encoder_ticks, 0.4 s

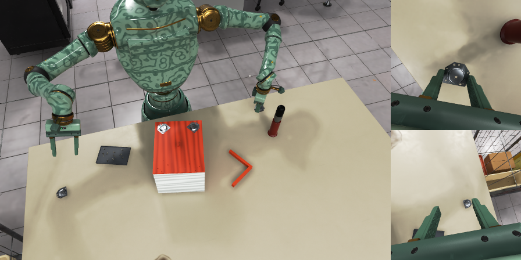R joints 77 68 -51 106 97 -116 -115, 548 -447 295, 46 -26 -85, -3 -96 28, 62. L joints 30 80 -42 113 98 -88 -72, 373 429 55, 0 0 -100, 78 -62 0, 45. Torso joints 292. Base. Camera 1223 -127 1219, -56 14 -82, 27 96 -2
2923,2818,1471,3249,3151,729,736,62,2385,2962,1566,3337,3164,1046,1234,45,292,0,0,2048

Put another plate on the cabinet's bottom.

2923,2818,1471,3249,3151,729,736,62,2506,2985,1622,3400,3358,839,1200,36,292,0,0,2048
